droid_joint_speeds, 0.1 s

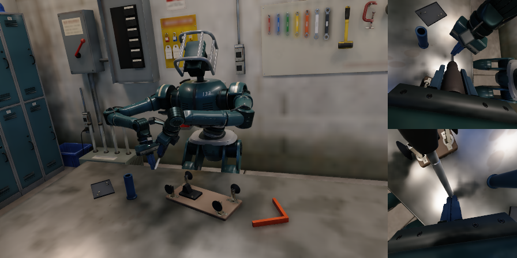R joints 80 47 -84 114 -99 74 6, 443 -125 91, 15 25 -96, 87 -49 1, 0. L joints 88 16 -76 69 -63 86 -42, 493 -33 211, -28 -53 -80, -96 17 22, 35. Torso joints 308. Base. Camera 1493 541 677, -87 -36 -32, -35 93 -10

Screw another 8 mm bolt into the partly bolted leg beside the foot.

[0.00, 0.00, 0.00, 0.01, 0.00, 0.00, 0.00, 1.00, 0.00, 0.01, 0.00, 0.02, 0.00, 0.00, 0.01, 1.00, 0.000, 0.000, 0.000, 0.00]
